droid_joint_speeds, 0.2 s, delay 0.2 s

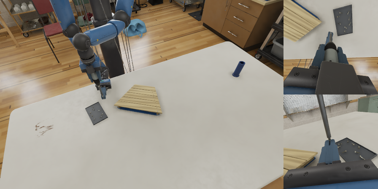R joints -38 -11 52 -117 -63 -36, 411 -183 78, 96 -26 -9, -26 -97 0, 2. L joints -50 30 74 0 -104 37, 421 -186 244, -1 0 -100, -22 -98 0, 33. Torso joints 821. Base. Camera 1102 -160 832, -61 20 -76, 38 92 -6

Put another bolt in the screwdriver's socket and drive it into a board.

[0.00, 0.00, 0.00, 0.00, 0.00, 0.00, 1.00, 0.00, -0.01, -0.01, 0.00, 0.02, 0.00, 1.00, 0.000, 0.000, 0.000, 0.00]
